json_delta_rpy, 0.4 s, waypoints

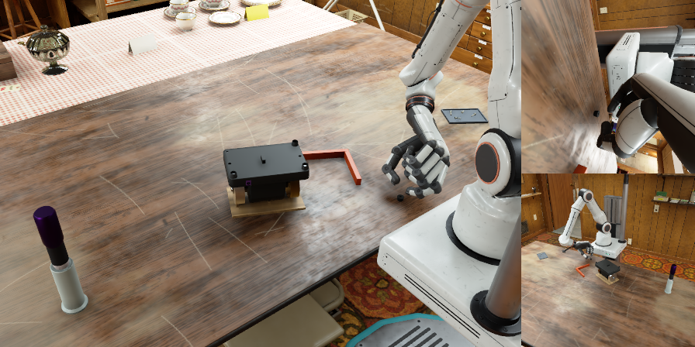R 298 -7 33, 0 76 -64, -100 -2 -1, 11, tips 24 43 155, 25 90 157, 9 61 105, -14 57 93, -31 56 85. Camera -271 785 766, 66 -46 -60, -58 -82 0

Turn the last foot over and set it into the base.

{"arm": {"position": {"x": -5.0, "y": -3.0, "z": -15.7}, "rotation": {"roll": 0.0, "pitch": 0.7, "yaw": -0.7}, "thumb": {"thumb_x": 0.0, "thumb_y": 0.3, "thumb_z": 0.0}, "index": {"index_x": -0.9, "index_y": -0.3, "index_z": -0.7}, "middle": {"middle_x": -0.1, "middle_y": 0.0, "middle_z": -0.6}, "ring": {"ring_x": 0.0, "ring_y": 0.0, "ring_z": -0.6}, "little": {"little_x": 0.4, "little_y": 0.3, "little_z": -0.5}}}
